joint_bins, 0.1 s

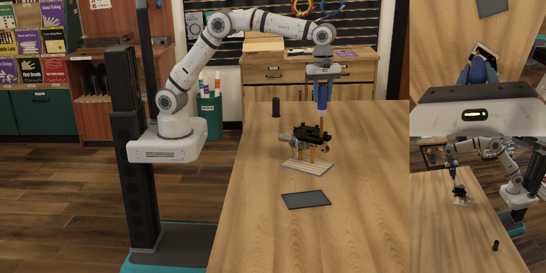R joints 16 35 68 0 77 -112, 665 -172 308, 1 -1 -100, -99 -12 -1, 34. Torso joints 455. Base. Camera 529 -1617 758, -19 91 -38, 98 18 -7

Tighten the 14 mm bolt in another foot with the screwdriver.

128 128 128 128 128 128 1 128 128 128 128
